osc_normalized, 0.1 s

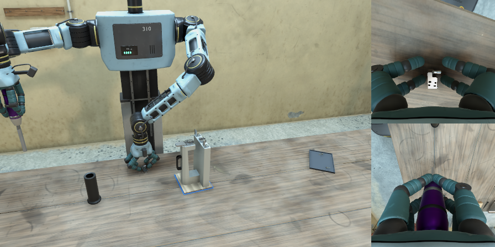R 491 -398 361, 1 2 -100, 100 0 1, 0, tips 20 -7 130, 19 5 131, -19 9 129, -19 -9 129. L 346 -38 -5, -5 0 -100, -25 97 1, 24, tips 19 20 109, 19 -20 109, -19 -20 109, -19 21 109. Base. Camera 1328 -73 709, -87 19 -46, 22 98 0

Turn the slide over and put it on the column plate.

[0.000, 0.000, 0.000, 0.000, 0.000, 0.000, 1.00, 0.000, 0.000, 0.000, 0.000, 0.000, 0.000, 0.000, 0.000, 0.000, 0.000, 0.000, 0.000, 0.000, 0.000, 0.000, 0.000, 0.000, 0.000, 0.56, 0.000, 0.000, 0.000, 0.000, 0.000, 0.000, 0.000, 0.000, 0.000, 0.000, 0.000, 0.000, 0.000, 0.000, 0.000]
